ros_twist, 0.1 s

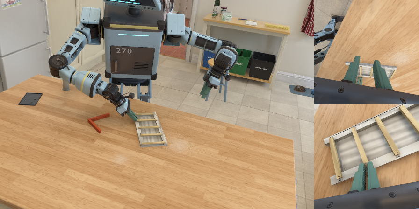R 434 20 795, 0 64 -77, 100 -6 -5, 6. L 422 383 951, 0 -35 -94, 100 -3 1, 30. Base. Camera 1827 -47 1665, -87 11 -48, 8 99 8

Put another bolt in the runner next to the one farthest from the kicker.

right_twist: {linear: {x: 0.000, y: -0.001, z: -0.001}, angular: {x: 0.08, y: 0.03, z: 0.00}}
right_gripper: {position: 0.020}
left_twist: {linear: {x: 0.000, y: 0.000, z: 0.000}, angular: {x: 0.00, y: 0.00, z: 0.00}}
left_gripper: {position: 0.030}
cmd_vel: {linear: {x: 0.000, y: 0.000}, angular: {z: 0.00}}
